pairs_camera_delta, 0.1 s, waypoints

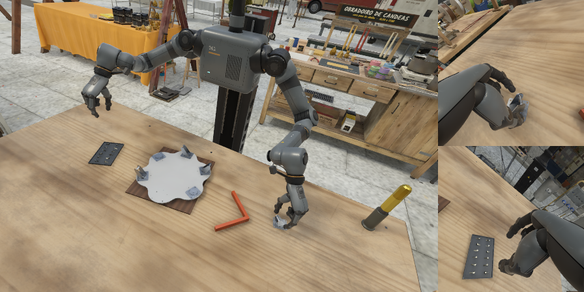R -482 -145 864, -10 77 63, -46 52 -72, 28, tips 17 16 123, 26 77 125, 6 44 75, -13 40 66. L 229 257 756, -35 76 54, -45 -64 62, 28, tips 17 -16 124, 26 -77 125, 6 -44 75, -13 -40 67. Camera 690, 11 -77 -63

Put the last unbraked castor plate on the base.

R: position x=+0 y=+0 z=+0 rotation rx=+0.3 ry=+0.2 rz=-0.1 grip=-1 thumb thumb_x=+0 thumb_y=+1 thumb_z=+0 index index_x=+0 index_y=-1 index_z=+0 middle middle_x=+0 middle_y=+0 middle_z=+0 ring ring_x=+0 ring_y=+1 ring_z=+0 | L: position x=-3 y=+8 z=+6 rotation rx=-0.2 ry=+0.0 rz=+0.0 grip=+1 thumb thumb_x=+0 thumb_y=+1 thumb_z=+0 index index_x=+0 index_y=+0 index_z=+0 middle middle_x=+0 middle_y=+0 middle_z=+0 ring ring_x=+0 ring_y=+0 ring_z=+0
